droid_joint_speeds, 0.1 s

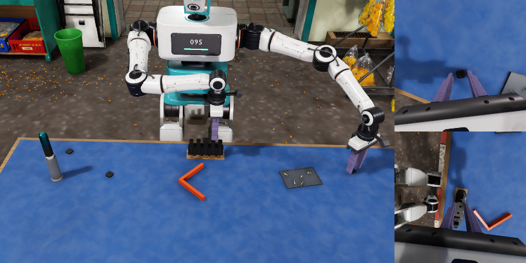R joints 79 -2 -83 89 -101 98 -2, 374 87 117, 0 -1 -100, 100 3 -1, 27. L joints 86 65 -116 43 -69 69 10, 441 659 23, 0 1 -100, 58 -82 -1, 44. Torso joints 334. Base. Camera 1529 54 1082, -77 -2 -64, -4 100 1

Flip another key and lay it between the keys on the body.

[-0.01, -0.09, -0.03, -0.07, -0.02, -0.02, 0.02, 1.00, -0.01, -0.01, 0.00, -0.02, 0.01, 0.00, -0.01, 0.66, 0.000, 0.000, 0.000, 0.00]
